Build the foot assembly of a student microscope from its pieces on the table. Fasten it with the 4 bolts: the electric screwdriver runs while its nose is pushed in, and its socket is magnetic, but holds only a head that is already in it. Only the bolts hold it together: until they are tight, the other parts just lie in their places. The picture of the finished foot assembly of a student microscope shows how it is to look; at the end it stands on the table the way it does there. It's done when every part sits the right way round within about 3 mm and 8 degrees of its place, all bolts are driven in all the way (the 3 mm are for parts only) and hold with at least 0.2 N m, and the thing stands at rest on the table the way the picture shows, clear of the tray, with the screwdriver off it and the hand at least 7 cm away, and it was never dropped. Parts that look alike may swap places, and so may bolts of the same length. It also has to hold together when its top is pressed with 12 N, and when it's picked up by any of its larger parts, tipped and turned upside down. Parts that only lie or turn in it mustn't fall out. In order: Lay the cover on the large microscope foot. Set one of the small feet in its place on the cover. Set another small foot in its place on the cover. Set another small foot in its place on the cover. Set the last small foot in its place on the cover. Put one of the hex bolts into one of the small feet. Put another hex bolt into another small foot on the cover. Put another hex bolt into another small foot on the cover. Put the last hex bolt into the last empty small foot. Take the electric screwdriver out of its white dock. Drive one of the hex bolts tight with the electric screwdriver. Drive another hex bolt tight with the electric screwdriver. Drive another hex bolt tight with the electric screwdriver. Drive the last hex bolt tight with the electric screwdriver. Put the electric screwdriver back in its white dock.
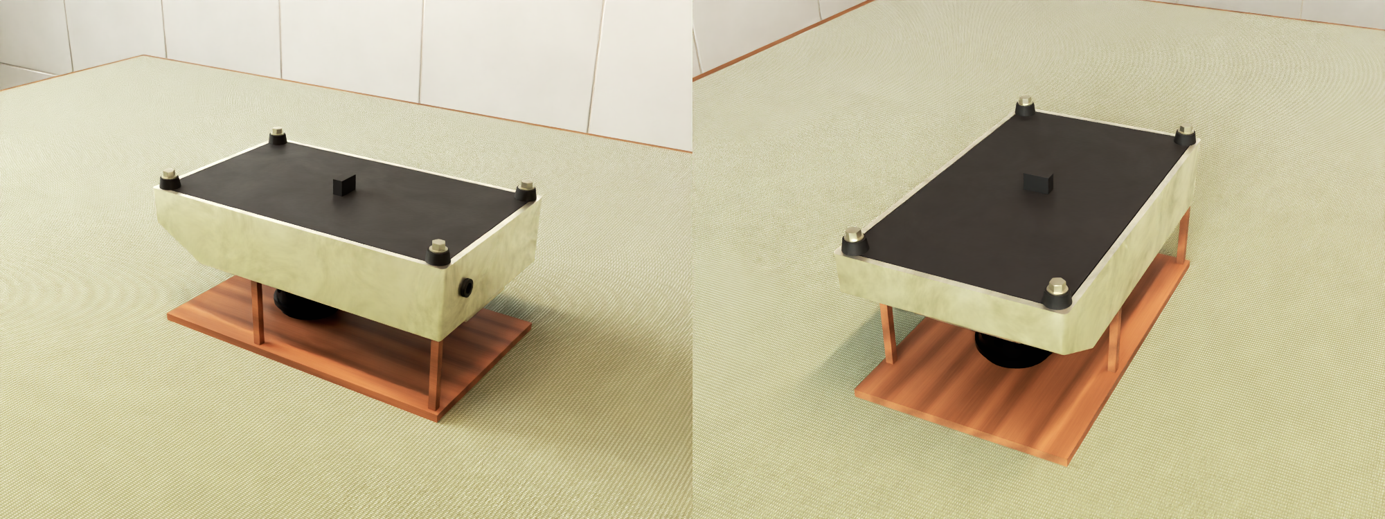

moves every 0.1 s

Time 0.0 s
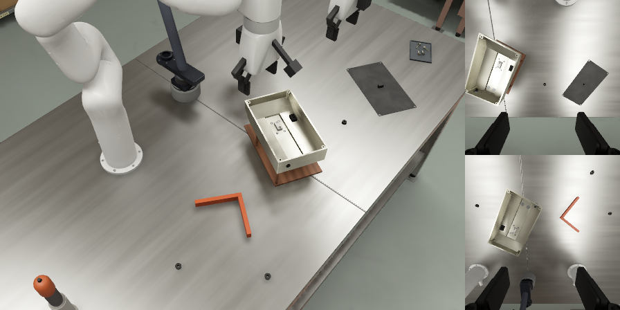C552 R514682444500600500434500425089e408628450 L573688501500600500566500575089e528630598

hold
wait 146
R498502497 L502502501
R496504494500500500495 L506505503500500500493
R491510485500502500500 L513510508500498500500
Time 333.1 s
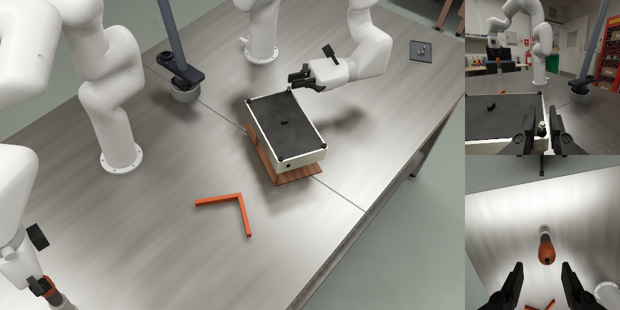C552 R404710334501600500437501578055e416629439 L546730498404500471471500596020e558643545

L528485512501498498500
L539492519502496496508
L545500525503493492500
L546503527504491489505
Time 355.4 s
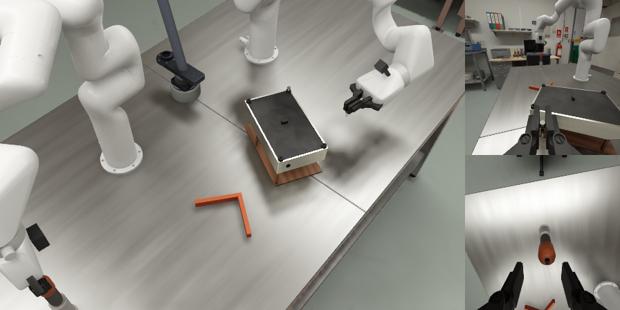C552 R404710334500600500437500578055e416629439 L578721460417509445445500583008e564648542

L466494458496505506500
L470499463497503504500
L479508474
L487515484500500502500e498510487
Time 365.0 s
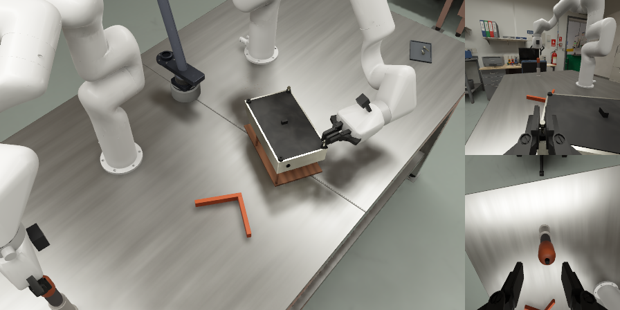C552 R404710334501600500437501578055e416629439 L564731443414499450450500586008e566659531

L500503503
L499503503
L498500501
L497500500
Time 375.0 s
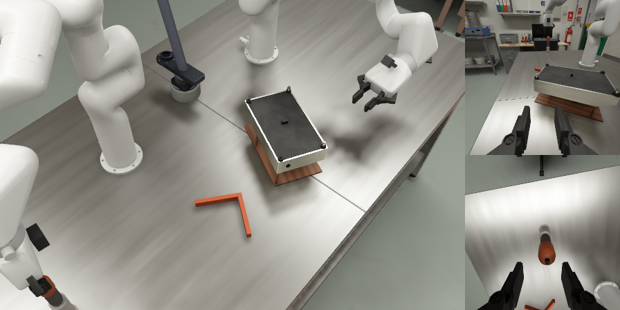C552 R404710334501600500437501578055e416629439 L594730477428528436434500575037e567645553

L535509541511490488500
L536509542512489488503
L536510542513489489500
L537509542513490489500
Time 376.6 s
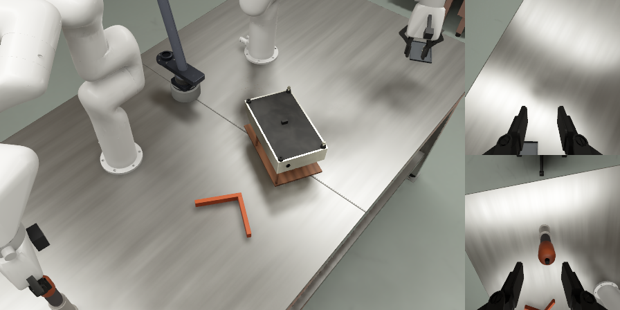C552 R404710334501600500437501578055e416629439 L655744548492594467402500522044e563639563

L535511543514491497500
L536513542512492498500
L534515537509494498500
L530517535506496499500e526523497
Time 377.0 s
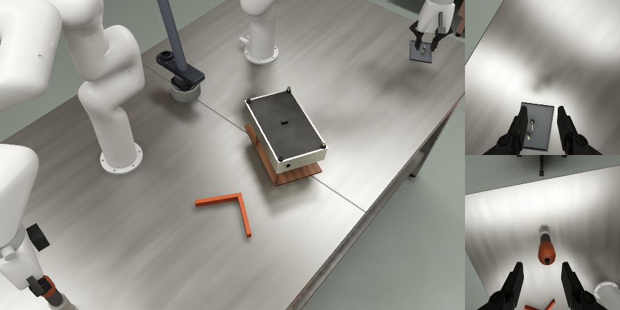C552 R404710334500600500437500578055e416629439 L669750566498598481401500511044e572646562

L523519528504498499500
L514520517
L507516508
L502511502
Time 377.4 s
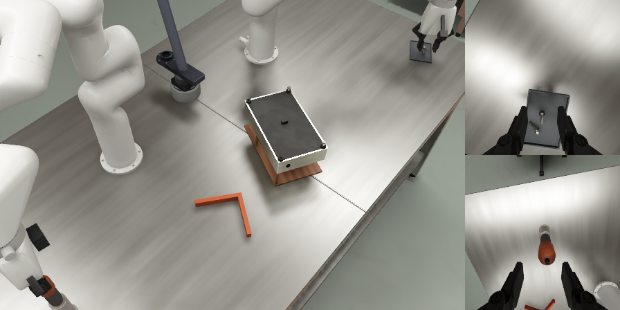C552 R404710334500600500437500578055e416629439 L675758572498599484401500510044e580653562

L501505501
L500502500
hold
hold
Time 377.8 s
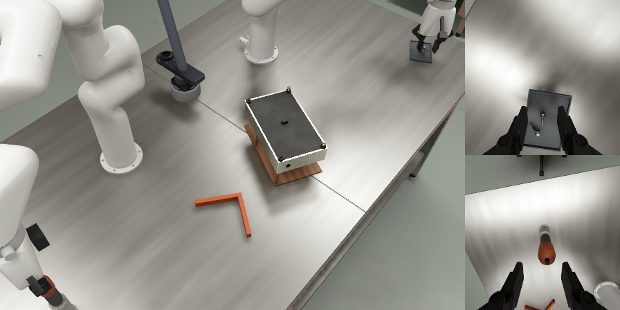C552 R404710334501600500437501578055e416629439 L675758572498599484401500510044e581654562

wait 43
L500500500500500500491
L500502501
L500503501500501500481
L499504501
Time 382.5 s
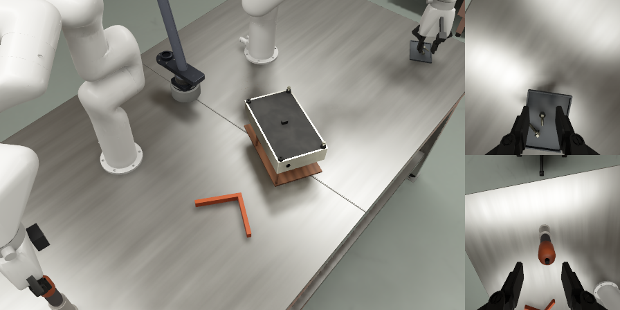C552 R404710334501600500437501578055e416629439 L675759573498599484401500511033e581654562

L500504499500501500478
L500505500
L499505500
L499504501
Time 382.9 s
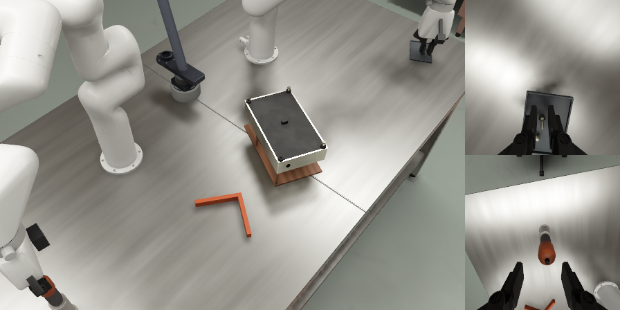C552 R404710334501600500437501578055e416629439 L674761573498599484401500511016e581655562

L499505500500501500500
L500506499
L501506498
L501505499
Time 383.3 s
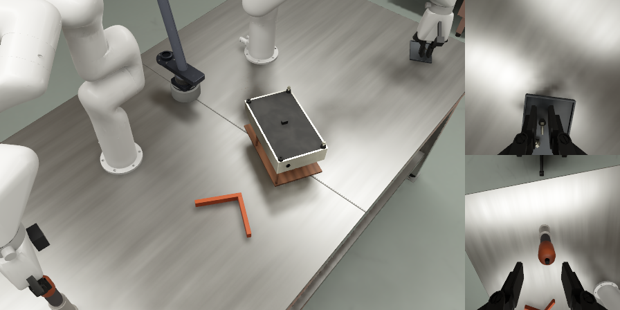C552 R404710334501600500437501578055e416629439 L675763572498599484401500512016e582656562

L499506500
L499505500
L500504499
hold
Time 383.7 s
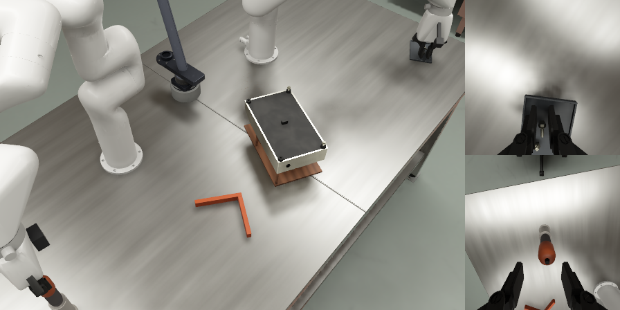C552 R404710334501600500437501578055e416629439 L674764572498599484401500512017e582656562

L500500500
hold
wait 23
L500500500500500500494
hold
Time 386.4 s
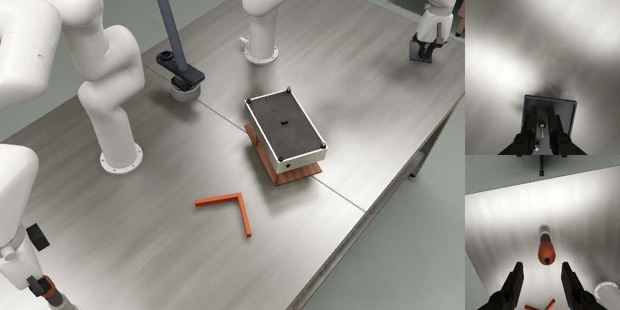C552 R404710334501600500437501578055e416629439 L674764572498599484401500512016e582656562

L499500500500500500493
hold
hold
hold
L501500501
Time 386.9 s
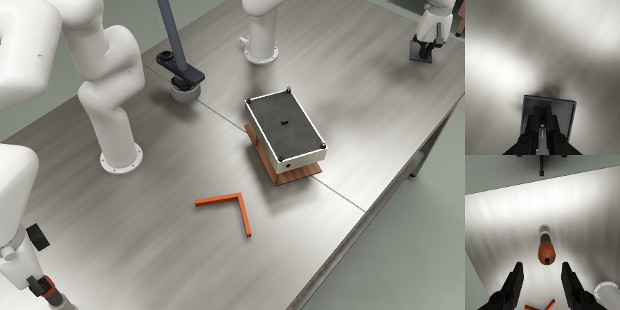C552 R404710334501600500437501578055e416629439 L674764572498599484401500512009e582656562

hold
L501500501500500500504
hold
hold
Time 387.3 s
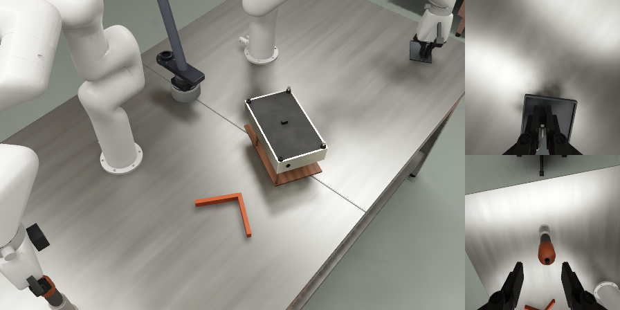C552 R404710334501600500437501578055e416629439 L675764572498599484401500512012e583656562

L500500500500500500495
L500500500500500500493
L500500500500500500487
L500497501
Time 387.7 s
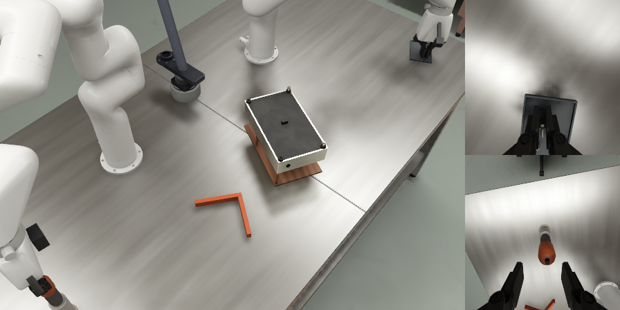C552 R404710334501600500437501578055e416629439 L674764572498599484401500512008e583656562

L500500500
hold
hold
hold
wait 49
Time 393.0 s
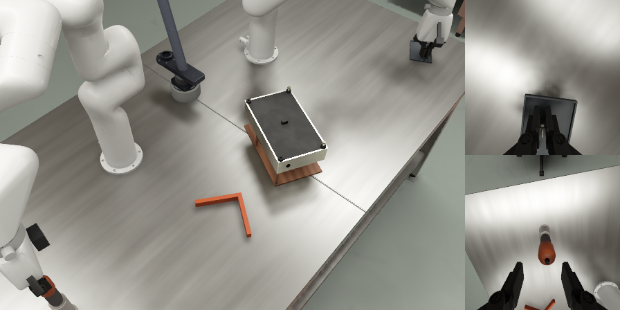C552 R404710334501600500437501578055e416629439 L675764572498599484401500512008e583656562

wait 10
L500499500
L500496500
L500492500
L498484496500499500500
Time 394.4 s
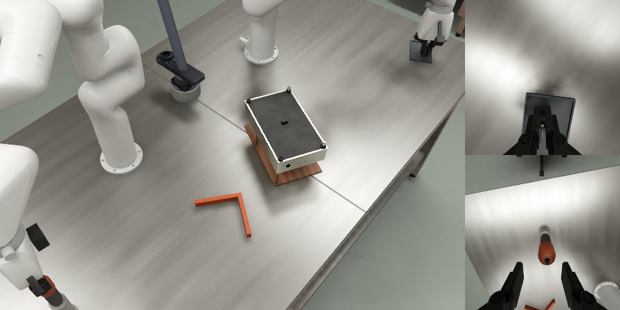C552 R404710334501600500437501578055e416629439 L675762572498599484401500512008e582656562

L495476491
L490469479500497500500
L484470469501495500500
L477474460501491501500
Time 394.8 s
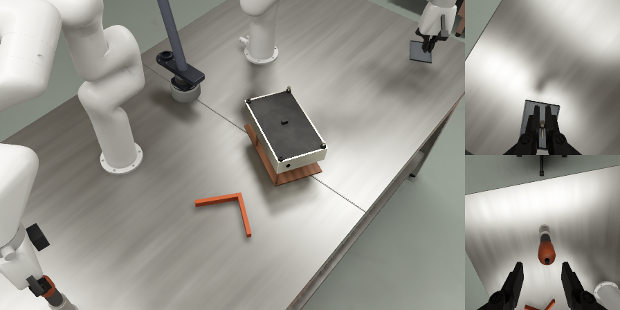C552 R404710334501600500437501578055e416629439 L669750562499599484400501506008e574648560

L474475458500487501500
L473477458500484500500
L471480457500483500500
L469482456500482501500
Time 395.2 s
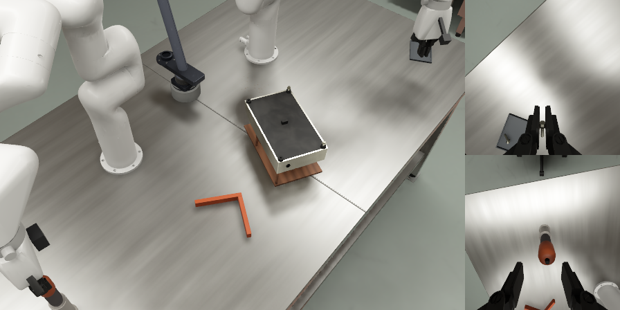C552 R404710334501600500437501578055e416629439 L657741544503599484402500482008e560638558

L469483459500481501500
L467486459500481501500
L466486458501481500500
L464486458501481500500
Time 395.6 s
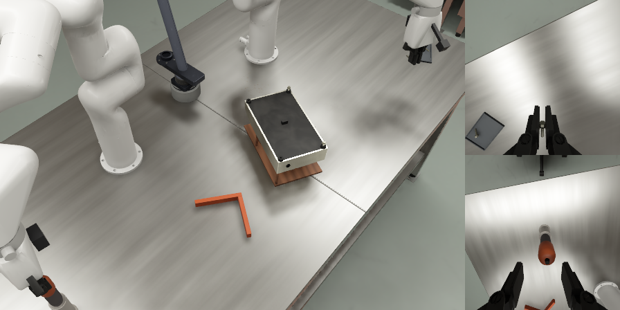C552 R404710334501600500437501578055e416629439 L643734527507599486410500456008e547632561

L463486458500481500500
L463490460500480500500
L462490458500480500500
L463490459500481500500
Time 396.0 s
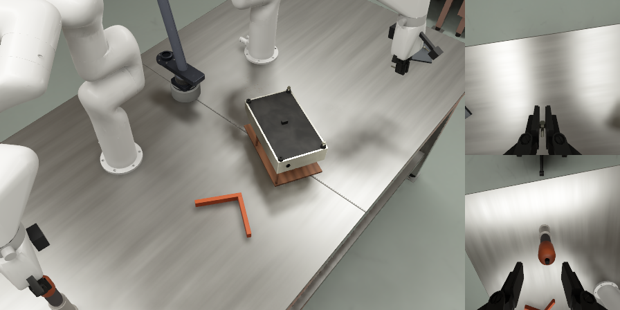C552 R404710334501600500437501578055e416629439 L628730510511599489426501433008e538629567

L464490462500481501500
L462490460500480501500
L462491460500481500500
L461491460499481500500
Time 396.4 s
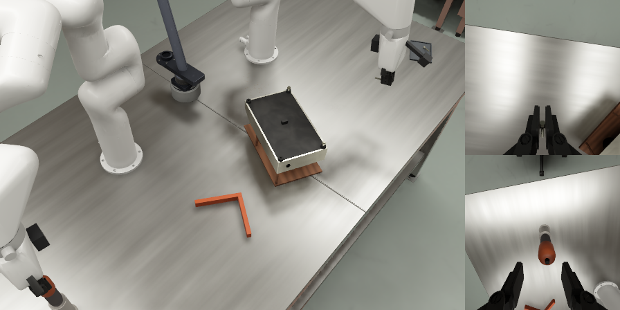C552 R404710334501600500437501578055e416629439 L612726494514599492448500415008e534628570

L461492463499481499500
L459492463498482496500
L458493463497483491500
L460494464496487484500
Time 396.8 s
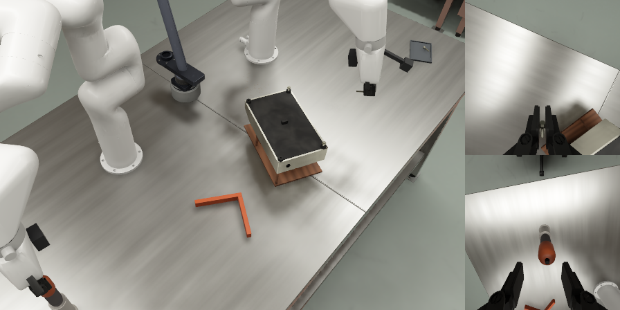C552 R404710334501600500437501578055e416629439 L595723478525597493471500404008e532628570

L460494463494490478500
L461494464493494474500
L460496465493497472500
L460496466494499471500
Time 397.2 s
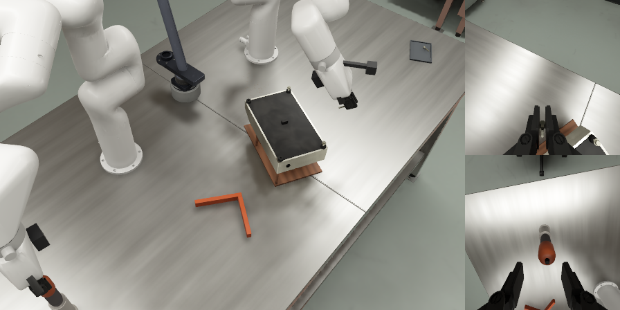C552 R404710334501600500437501578055e416629439 L579720464559580487478500402008e528628567

L458496466493500471500
L459496467493500471500
L459497467494500471500e483513454
L457497469494499471500
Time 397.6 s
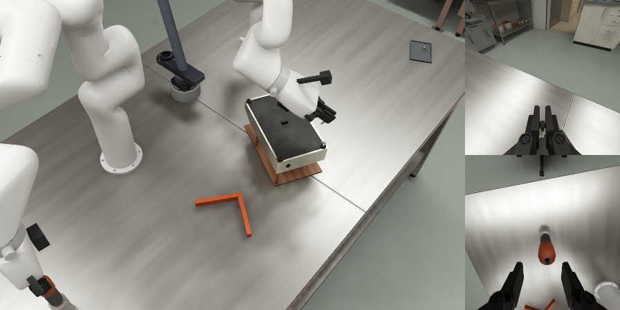C552 R404710334501600500437501578055e416629439 L561719450585549481478500402008e524631553

L453496470494499470500
L450498472494500471500
L451502473494500473500
L455507476495500478500
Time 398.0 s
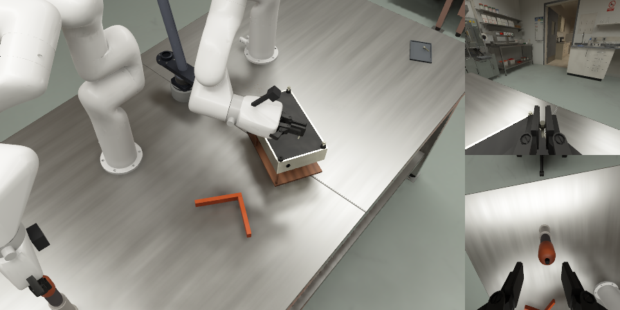C552 R404710334501600500437501578055e416629439 L541718438597513478477499403008e511643533

L462510480497499484500
L473514485499499490500
L485518491500499495500
L496514495
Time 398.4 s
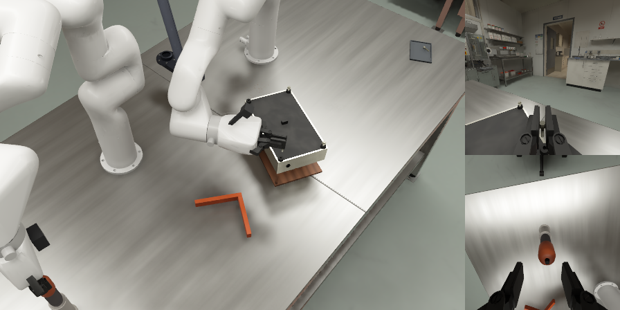C552 R404710334501600500437501578055e416629439 L531724432598500478478500402008e502657522

L498510498
hold
hold
hold
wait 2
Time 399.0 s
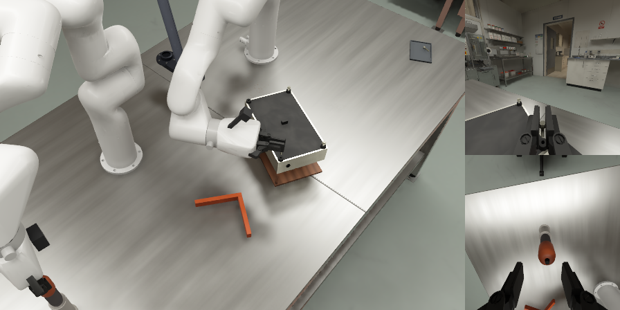C552 R404710334501600500437501578055e416629439 L530726432598500478478500402008e501659521

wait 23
L500502500
L500504500
L500506500
L500506500
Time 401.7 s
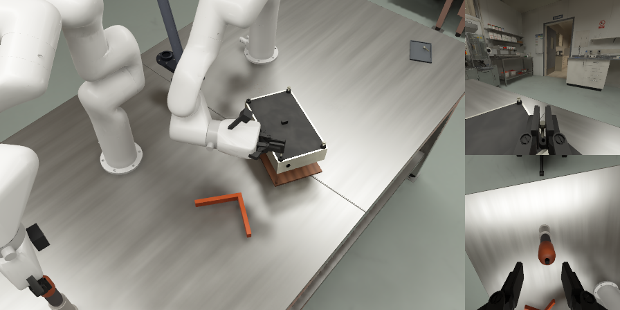C552 R404710334501600500437501578055e416629439 L531727432598500478478500402008e501660520

L500505500
L500505500
L500504500
L500503500
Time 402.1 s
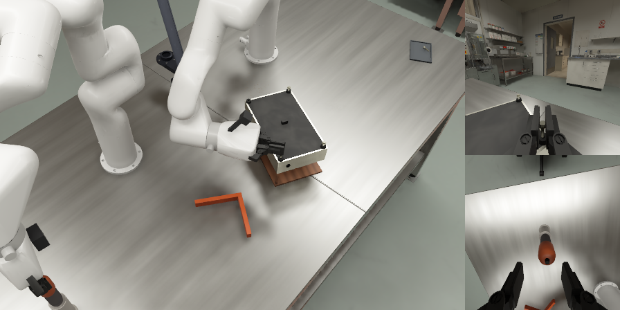C552 R404710334501600500437501578055e416629439 L530729432598500478478500402008e501661520

L500502500
L500503500
L500504500
L500505500
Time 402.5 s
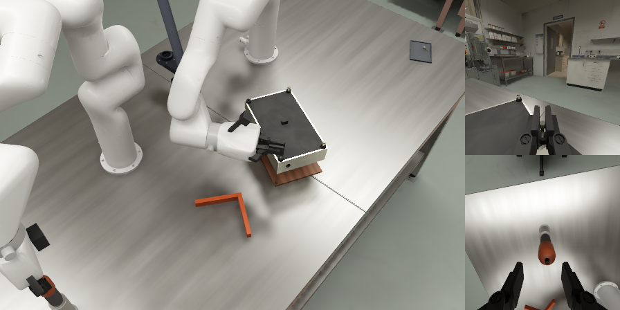C552 R404710334501600500437501578055e416629439 L530729432598500479479500402008e500661520

L500506500
L499507500
L499508500
L499509500
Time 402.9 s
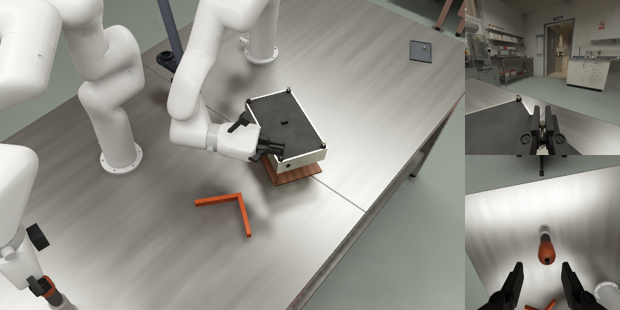C552 R404710334501600500437501578055e416629439 L530729432598499479479500402008e500662519

L500500500500500500500
hold
hold
hold
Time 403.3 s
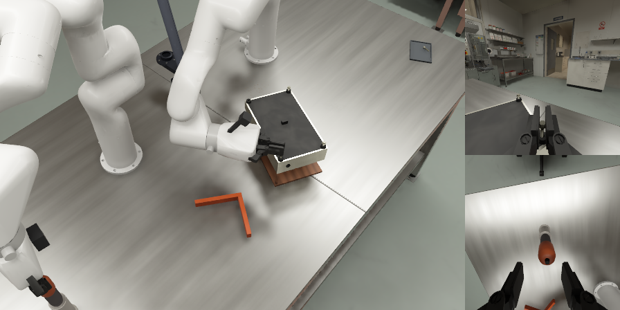C552 R404710334501600500437501578055e416629439 L530729432598499479479500402008e500662519

hold
hold
hold
hold
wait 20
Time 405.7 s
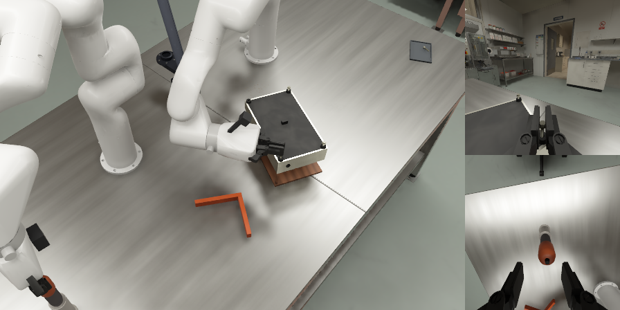C552 R404710334501600500437501578055e416629439 L530729432598499479479500402008e500662519

hold
L500501499
L500502498500501501500
L501503499
L501502501500500500500
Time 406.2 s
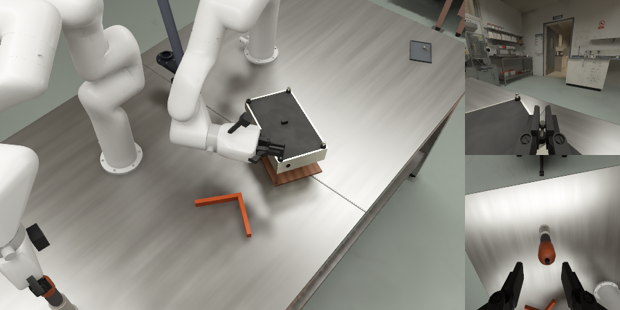C552 R404710334501600500437501578055e416629439 L530730431598500478478499402008e500662519

L500502502
L499502502
L498502502
L497503501
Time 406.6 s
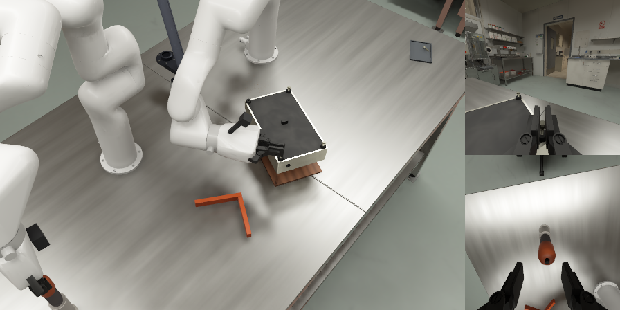C552 R404710334501600500437501578055e416629439 L530731432598500478478499402008e500662519

L497503499
L498502498
L500503498
L501503498
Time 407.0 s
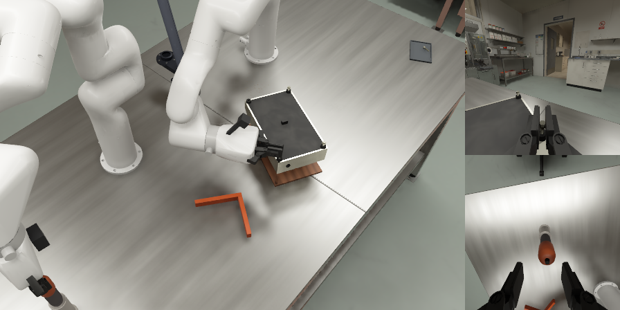C552 R404710334501600500437501578055e416629439 L530731431598499479479499402008e500663519

L502503499
L502499500
L503500501
L502502502
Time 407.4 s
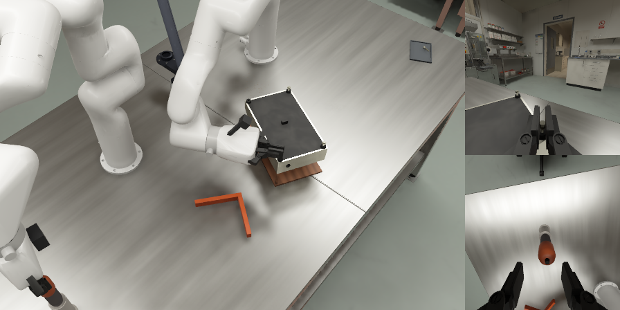C552 R404710334501600500437501578055e416629439 L530732431598500478478499402008e500663519

L501503503
L500502502
L499502500
L499502499
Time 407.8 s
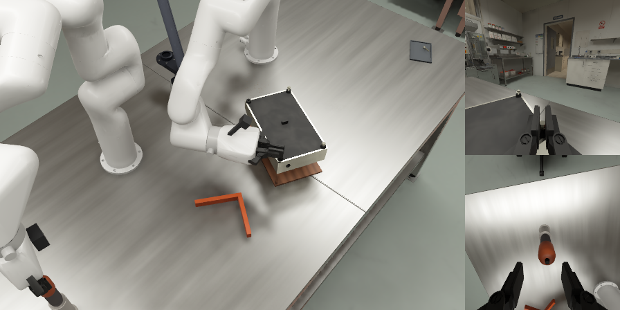C552 R404710334501600500437501578055e416629439 L530733432598500479479499402008e500663519

hold
hold
L499502500
hold
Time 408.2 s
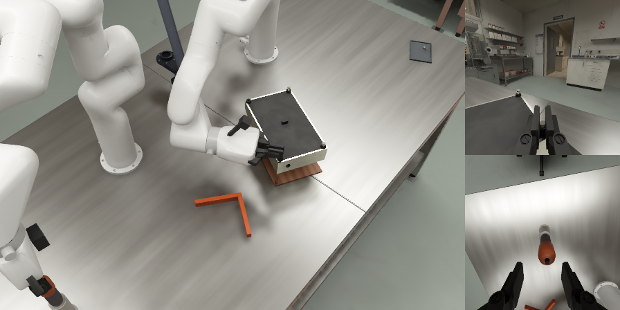C552 R404710334501600500437501578055e416629439 L530733432598500479479499402008e500664518

Le492500504
hold
hold
hold
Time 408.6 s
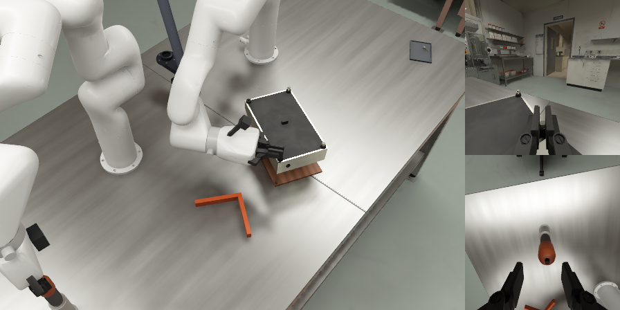C552 R404710334501600500437501578055e416629439 L530733432598499479479499402008e498664519

L499501500
hold
L499500500501500501514
L499500500501500501512
hold
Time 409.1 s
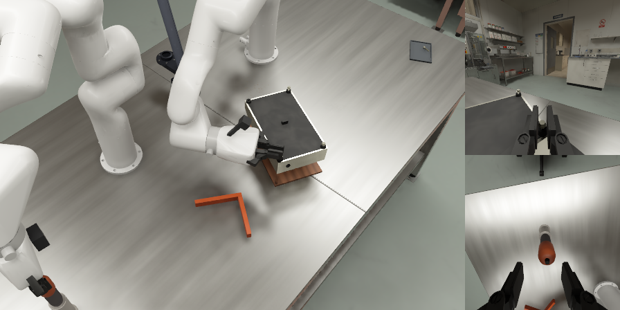C552 R404710334501600500437501578055e416629439 L530733432598500479479500402016e498663519

hold
hold
hold
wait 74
L500499500
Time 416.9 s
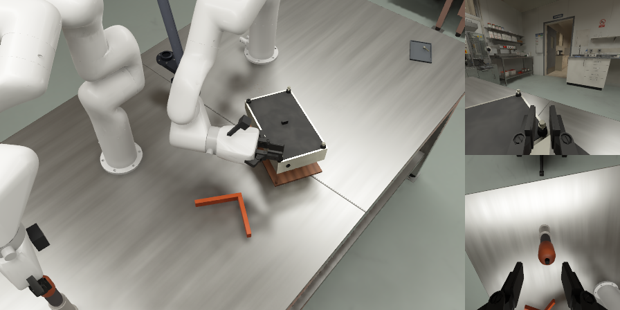C552 R404710334501600500437501578055e416629439 L530733432598500479479500402020e498663519

L498496501
L497491504
L499484510
L507482519500499502505
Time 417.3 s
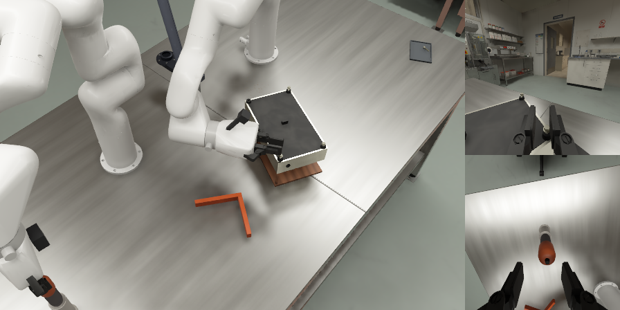C552 R404710334501600500437501578055e416629439 L530728435598501479479500402020e498660521

L521485528500497504500
L532493535501494508500
L540498539502491511500
L541497541502488515503
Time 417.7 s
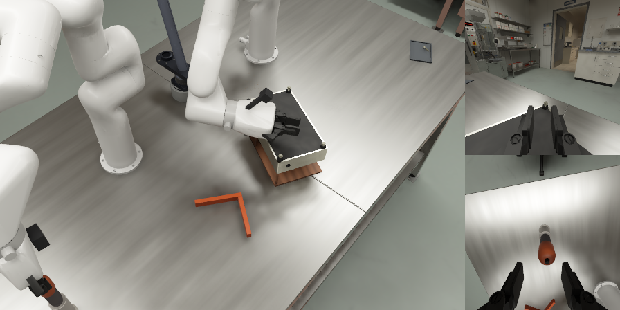C552 R404710334501600500437500578055e416629439 L543725450598513488488499401026e506647530

L540501542502485518500
L540501541500482520503
L540502540499480520500
L541502541498478521500
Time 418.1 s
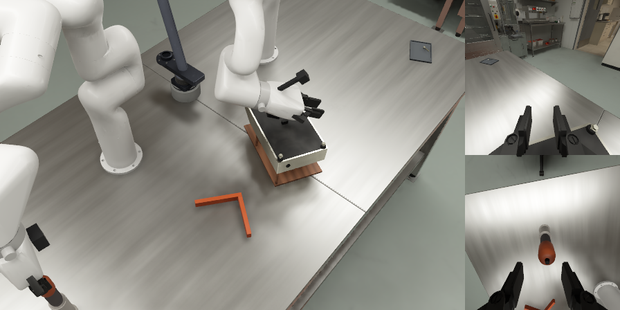C552 R404710334501600500437500578055e416629439 L560726467591540512514499401031e517637541

L540502541496477521503
L540502542494477520506
L540504541493477519500
L540505540491477519503
